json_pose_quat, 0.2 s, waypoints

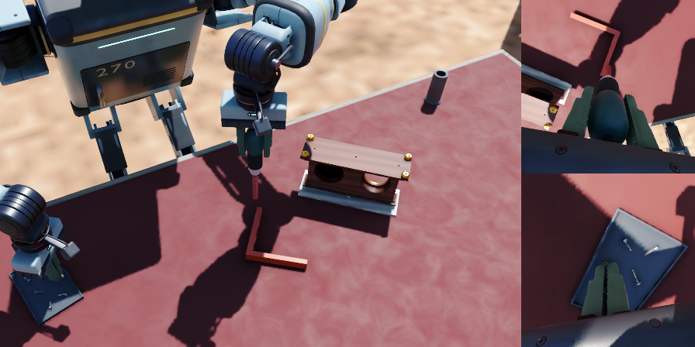R 480 -318 797, 0 2 -100, 80 -60 -1, 2. L 546 102 1030, 1 0 -100, -50 -87 -1, 34. Base. Camera 1166 -195 1727, -60 30 -74, 44 90 0
{"right": {"position": [0.480, -0.318, 0.797], "rotation": [0.008, -0.893, -0.450, -0.003], "gripper": 0.002}, "left": {"position": [0.546, 0.102, 1.030], "rotation": [0.002, -0.966, 0.258, -0.003], "gripper": 0.034}, "base": [0.000, 0.000, 0.000]}

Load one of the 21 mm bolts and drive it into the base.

{"right": {"position": [0.484, -0.291, 0.817], "rotation": [0.055, -0.881, -0.468, -0.028], "gripper": 0.000}, "left": {"position": [0.546, 0.102, 1.031], "gripper": 0.000}}
